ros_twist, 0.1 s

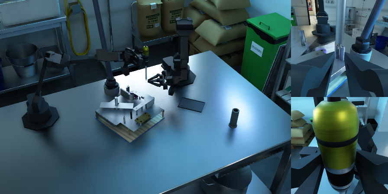R 195 162 328, -12 94 -31, 99 13 0, 34. L 204 175 156, -44 -89 -14, -90 44 -1, 13. Camera 1635 -504 1308, -71 32 -63, 42 91 -1

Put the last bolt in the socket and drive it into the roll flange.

right_twist: {linear: {x: -0.002, y: -0.002, z: 0.028}, angular: {x: 0.00, y: 0.00, z: 0.00}}
right_gripper: {position: 0.029}
left_twist: {linear: {x: 0.019, y: 0.052, z: -0.011}, angular: {x: 0.09, y: -0.05, z: -0.07}}
left_gripper: {position: 0.013}
